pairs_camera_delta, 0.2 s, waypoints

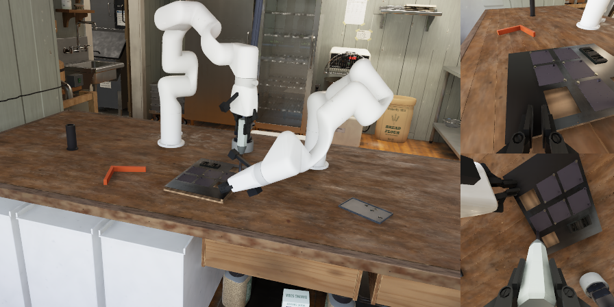R 46 -98 1398, -5 94 34, -66 -28 70, 34. L -12 112 1314, -73 31 61, 55 -26 79, 12. Camera 604, 5 -94 -35

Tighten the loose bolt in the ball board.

R: position x=+0 y=-5 z=-2 grip=-34 | L: position x=+0 y=+3 z=+2 rotation rx=+0.0 ry=-0.5 rz=-0.4
